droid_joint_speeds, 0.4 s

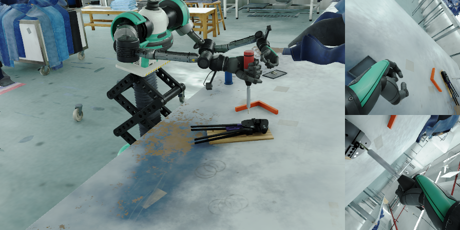R joints 103 58 -97 73 97 -6 -100, 785 -379 238, 92 -37 -11, 35 92 -19, 0, tips 36 65 103, 19 34 74, 5 33 74, -9 28 71, -21 27 69. L joints 36 26 2 82 73 -74 44, 618 213 82, -3 -95 -30, -89 -12 45, 5, tips 18 -32 107, 18 -62 108, 7 -44 74, -10 -40 66, -21 -39 60. Torso joints 178. Base. Camera 1188 -1606 720, -49 75 -43, 86 51 -9

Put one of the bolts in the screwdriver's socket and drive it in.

[-0.20, -0.01, 0.17, -0.05, 0.16, 0.02, -0.27, 1.00, 0.000, 0.000, 0.000, 0.000, 0.000, 0.000, 0.000, 0.000, 0.000, 0.000, 0.000, 0.000, 0.000, 0.000, 0.000, -0.01, 0.00, 0.00, 0.00, 0.00, 0.00, 0.00, 0.95, 0.000, 0.000, 0.000, 0.000, 0.000, 0.000, 0.000, 0.000, 0.000, 0.000, 0.000, 0.000, 0.000, 0.000, 0.000, 0.002, 0.000, 0.000, 0.000]
